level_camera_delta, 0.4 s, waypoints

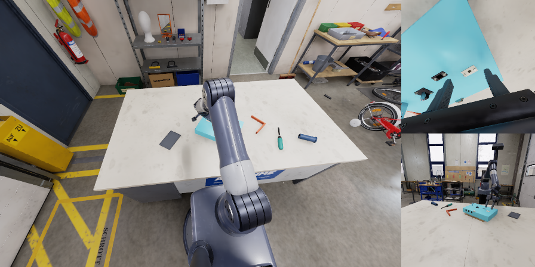R 57 739 672, 24 90 36, -76 -5 65, 64. Base. Head -6 54. Camera 842, 0 81 59, 100 0 0

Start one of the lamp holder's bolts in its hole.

R496510501503471490500 B500501500
